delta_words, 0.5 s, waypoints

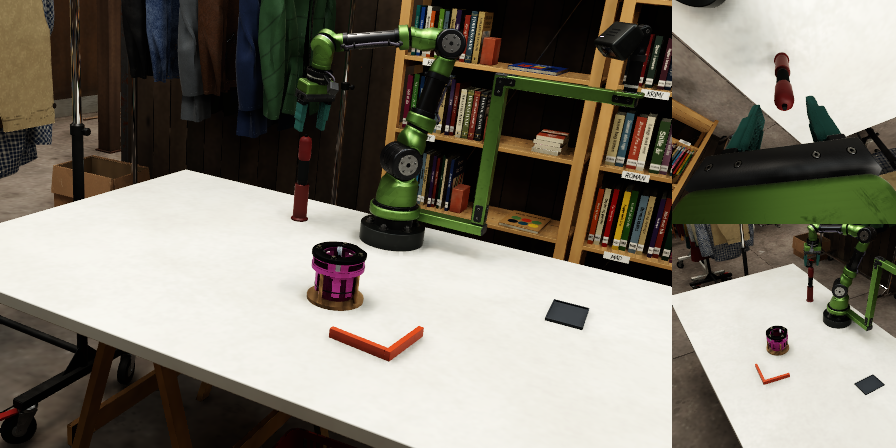R -35 366 1872, -10 99 12, -80 -1 -60, 60. Camera 633, 3 32 95, 100 -9 0

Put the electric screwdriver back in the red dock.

R right 1 up 7 tipaway 0
